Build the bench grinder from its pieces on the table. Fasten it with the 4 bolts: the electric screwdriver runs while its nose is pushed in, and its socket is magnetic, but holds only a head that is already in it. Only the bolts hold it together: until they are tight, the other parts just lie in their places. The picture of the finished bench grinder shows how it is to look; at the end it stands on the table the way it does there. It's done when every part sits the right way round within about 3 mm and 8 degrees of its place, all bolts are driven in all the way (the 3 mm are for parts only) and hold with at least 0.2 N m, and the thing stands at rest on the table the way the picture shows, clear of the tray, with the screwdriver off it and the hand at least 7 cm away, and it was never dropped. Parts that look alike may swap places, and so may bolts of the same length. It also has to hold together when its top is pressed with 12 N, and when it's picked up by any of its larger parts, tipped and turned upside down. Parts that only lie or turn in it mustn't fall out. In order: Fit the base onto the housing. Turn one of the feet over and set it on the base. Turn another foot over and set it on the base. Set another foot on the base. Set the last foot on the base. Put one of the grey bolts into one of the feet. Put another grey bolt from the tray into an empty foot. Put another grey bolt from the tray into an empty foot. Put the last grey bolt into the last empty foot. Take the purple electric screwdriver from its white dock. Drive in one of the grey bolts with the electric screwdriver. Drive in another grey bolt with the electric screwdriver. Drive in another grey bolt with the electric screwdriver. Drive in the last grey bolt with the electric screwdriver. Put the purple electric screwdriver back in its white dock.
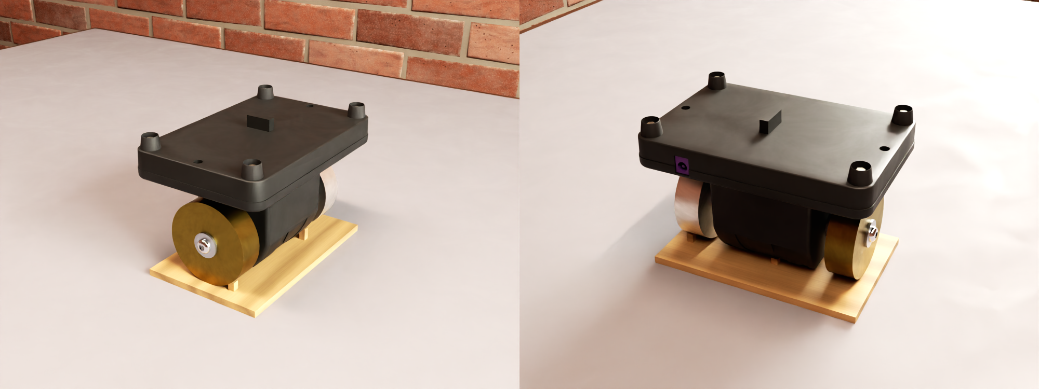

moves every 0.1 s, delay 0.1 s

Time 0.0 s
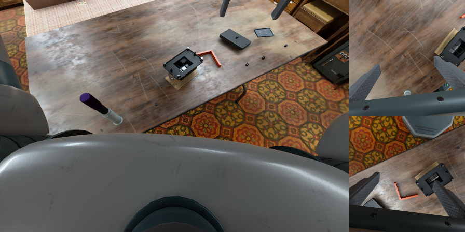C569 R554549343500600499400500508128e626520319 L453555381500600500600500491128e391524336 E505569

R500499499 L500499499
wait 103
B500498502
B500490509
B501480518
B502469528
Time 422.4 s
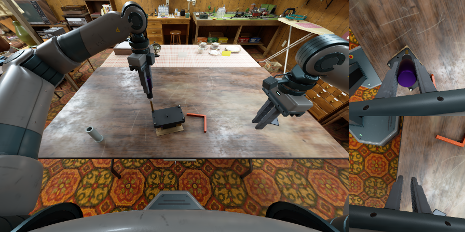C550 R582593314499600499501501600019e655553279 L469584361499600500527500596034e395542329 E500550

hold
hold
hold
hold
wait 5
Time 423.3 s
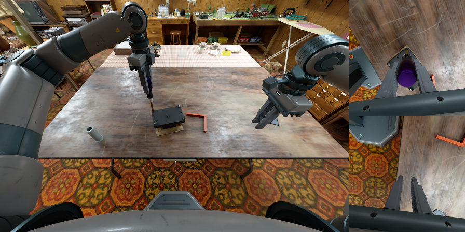C550 R582593314499600499501501600019e655553279 L469584361499600500527500596034e395542329 E500550

hold
hold
hold
hold
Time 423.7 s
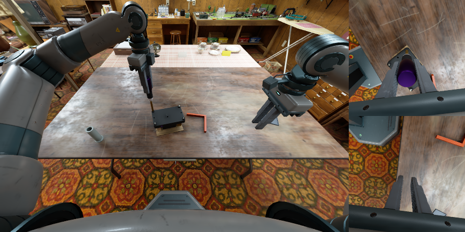C550 R582593314499600499501501600019e655553279 L469584361499600500527500596034e395542329 E500550

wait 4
L500501499
L500498499e499493499
L502491498e498482498
L506485496500500498500e498473497
L514476493499500496500e502465496
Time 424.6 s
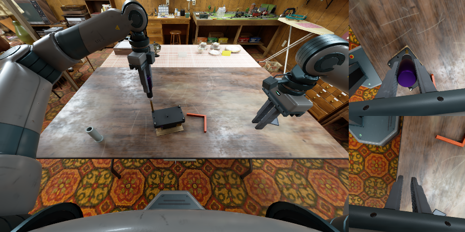C550 R582593314499600499501501600019e655552278 L469583360499600500527500596034e395537328 E500550

L524469490499500493500e506461496
L533471488498500492500
L542476486498500491500
L548489485497500490500e521497508
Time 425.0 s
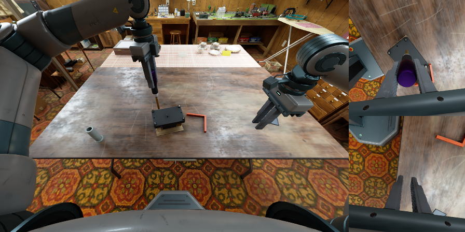C550 R582593313499600499501501600019e655552278 L480573357507600498527500596034e398527328 E500550

L550499484497500489500
L544507485497500490500
L535511486498500491500
L524511489499500493500
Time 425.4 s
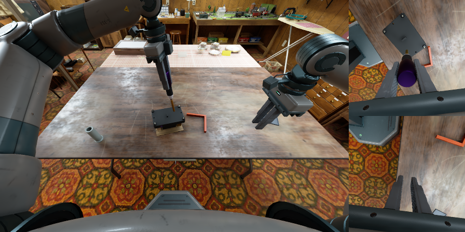C550 R582598318499600499500501600019e654558284 L495580356519598494526500597034e403535333 E500550

L515508492499500495500
L508505495
L503501498
hold
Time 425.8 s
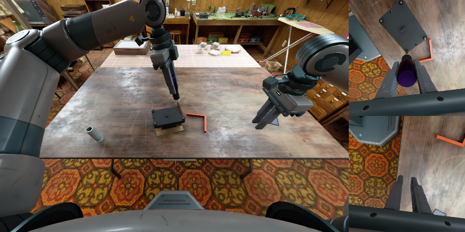C550 R582598318499600499500501600019e654558284 L499583354523597494526500597034e405537334 E500550

hold
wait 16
L500500498
L502501497
L503503497
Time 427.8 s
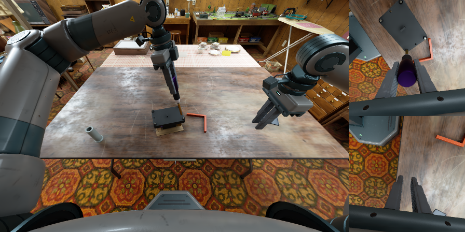C550 R581598318499600499500501600019e654558284 L499584354523597494526500597034e405538334 E500550

L504503497
L503504496
L503504496
L503504496
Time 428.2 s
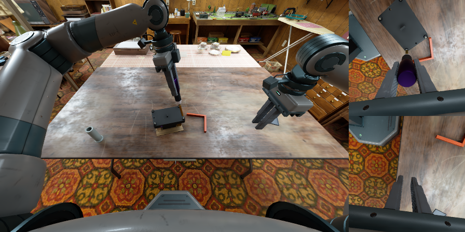C550 R582598318499600499500501600019e654558284 L501585353523597494526500597034e406539335 E500550

L503503496
L502503497
L501502497
L500502498
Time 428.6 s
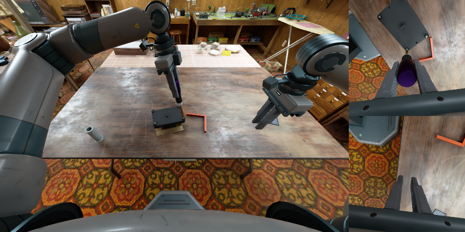C550 R582598318499600499500501600019e654558284 L502587352523597494526500597034e406540335 E500550

L499501499
L499502499
L499502499
L499502499
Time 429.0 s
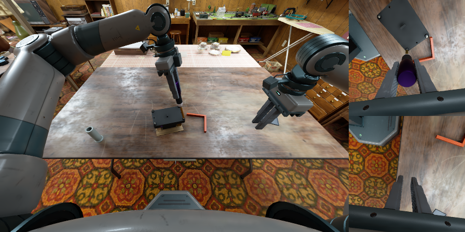C550 R581598318499600499500501600019e654558284 L502588352523597494526500597034e406540335 E500550

L499498499
hold
hold
hold
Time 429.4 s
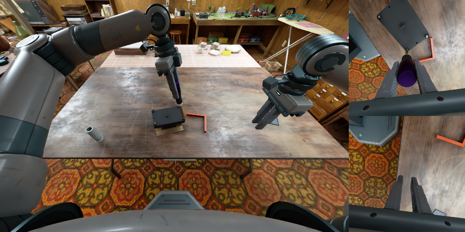C550 R582599318499600499500501600019e654558284 L502588353523597493526500597034e406540335 E500550

hold
hold
hold
hold
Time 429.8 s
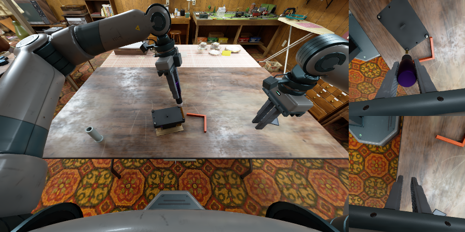C550 R581598318499600499500501600019e654558284 L502588353523597494526500597034e406540335 E500550

L499499499
L499500498
hold
L500501498
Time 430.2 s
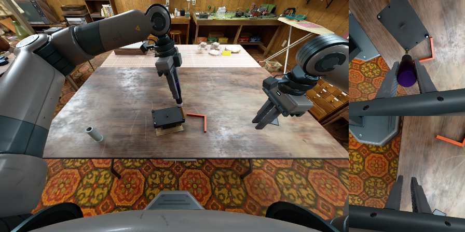C550 R581598318499600499500501600019e654558284 L502588352523597494526500597034e406540335 E500550

L501500498
L502500498500500501500
L505499497501500503500
L508499496502500506500
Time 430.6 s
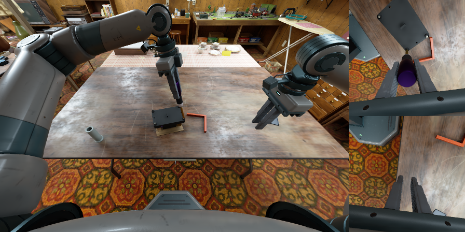C550 R582593314499600499501501600019e655553278 L504582348521597494527500596034e409534333 E500550

L512499494503500509500
L515499493504500511500
L517500492504500512500
L518500492504500513500
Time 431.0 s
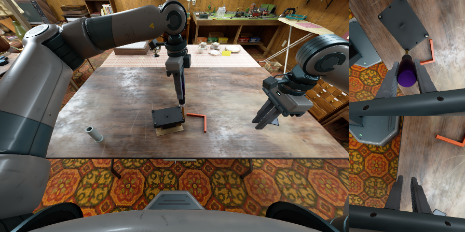C550 R582598318499600499500501600019e654558284 L508587351509600499526499597034e419533338 E500550

L518501492504500512500
L516501493504500512500
L513500494503500509500
L510500495502500507500
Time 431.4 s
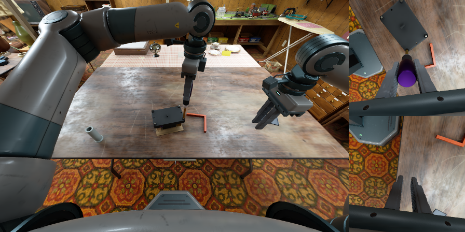C550 R581599318499600499500501600019e654558284 L514587349493600504526498597034e434527338 E500550

hold
hold
hold
L499501498500500499500
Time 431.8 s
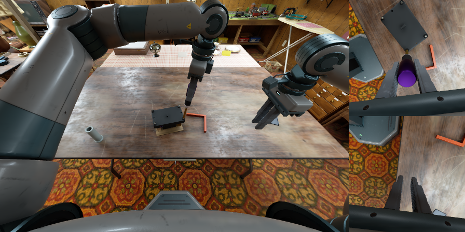C550 R581598318499600499500501600019e654558284 L515587348490599505526498597034e437526338 E500550

hold
hold
Le501518504
hold
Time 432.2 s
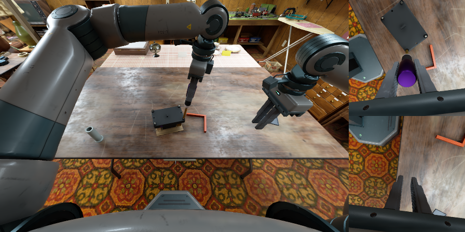C550 R581598318499600499500501600019e654558284 L515587348490599505526497597034e438526338 E500550

hold
L499502499
L499503499
hold
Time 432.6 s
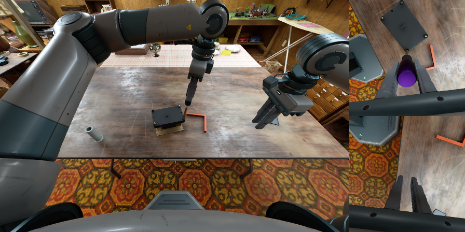C550 R581598318499600499500501600019e654558284 L515587348490599505526498597034e438530339 E500550

hold
L499503499
hold
hold
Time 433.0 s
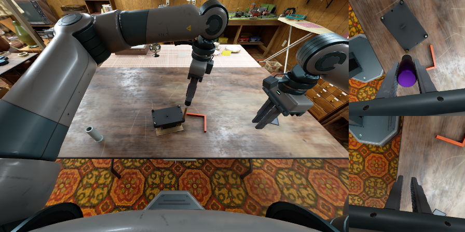C550 R581598318499600499500501600019e654558284 L515588348490599506526497597034e438530339 E500550

L498502500499500498500
L495502501498500497500
L491502502497500495500
L489502503496500494500
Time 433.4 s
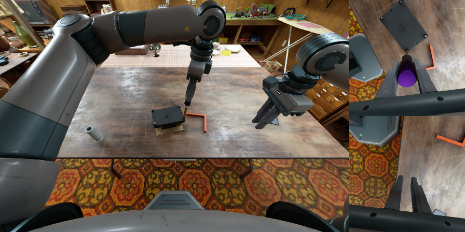C550 R581598318499600499500501600019e654558284 L514588349492600505526497597034e435531339 E500550

L489502503495500493500
L489503503496500494500
L492503502497500496500
L495503500
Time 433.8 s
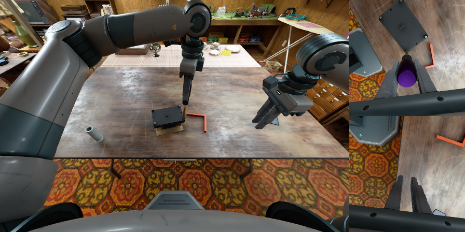C550 R581598318499600499500501600019e654558284 L511588350499600501526499597034e429533339 E500550

hold
hold
L498503499
L498504499
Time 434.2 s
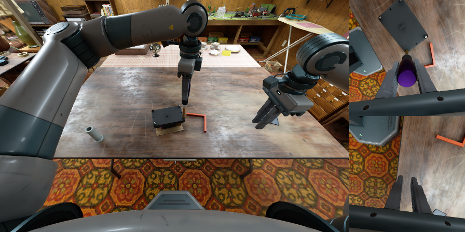C550 R581598318499600499500501600019e654558284 L511588351500600501526499597034e427534339 E500550

hold
L498503498
hold
L498503499
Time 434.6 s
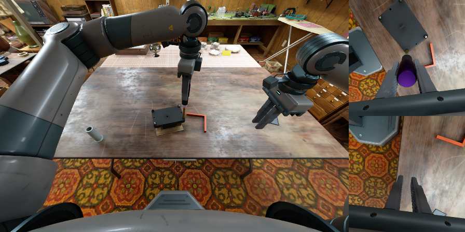C550 R581598318499600499500501600019e654558284 L511588351500600501526499597034e427534339 E500550

L498504498
hold
hold
hold
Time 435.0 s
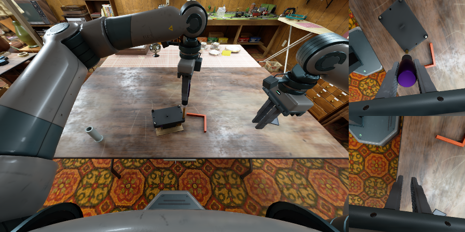C550 R581598318499600499500501600019e654558284 L511588351500600501526499597034e427534339 E500550

hold
L498503499
L498504499
hold
